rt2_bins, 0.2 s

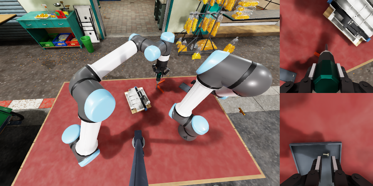R 465 -588 40, 13 8 -99, -59 81 -1, 17. L 442 -195 316, -3 0 -100, 50 87 -1, 33. Camera -89 -5 852, 56 -4 -83, -6 -100 0

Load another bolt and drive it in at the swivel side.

0 129 127 128 128 128 101 196 128 128 128 128 128 128 254
